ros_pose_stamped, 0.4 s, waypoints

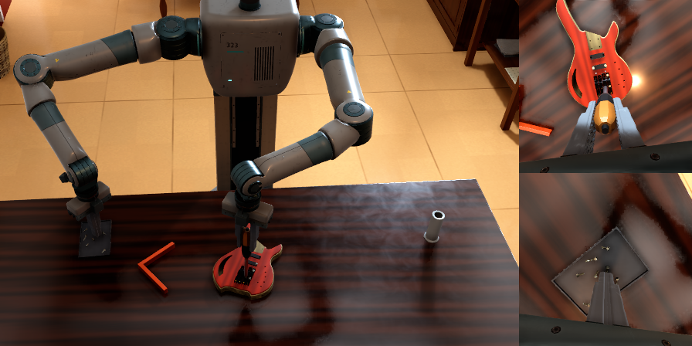R 458 -504 29, 0 0 -100, -72 69 0, 0. L 665 -46 185, -1 0 -100, 46 89 -1, 27. Base. Camera 1805 -134 1547, -72 7 -69, 8 100 3
right_pose: {position: {x: 0.4584, y: -0.5044, z: 0.0294}, orientation: {x: 0.391, y: -0.920, z: -0.001, w: 0.000}}
right_gripper: {position: 0.0000}
left_pose: {position: {x: 0.6650, y: -0.0465, z: 0.1846}, orientation: {x: -0.238, y: -0.971, z: 0.003, w: 0.006}}
left_gripper: {position: 0.0273}
base: {forward: 0.0000, left: 0.0000, turn_left: 0.000}

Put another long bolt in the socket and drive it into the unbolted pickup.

right_pose: {position: {x: 0.4584, y: -0.5044, z: 0.0295}, orientation: {x: 0.391, y: -0.920, z: -0.001, w: 0.000}}
right_gripper: {position: 0.0004}
left_pose: {position: {x: 0.6651, y: -0.0469, z: 0.1820}, orientation: {x: -0.238, y: -0.971, z: 0.002, w: 0.007}}
left_gripper: {position: 0.0000}
base: {forward: 0.0001, left: 0.0003, turn_left: 0.000}
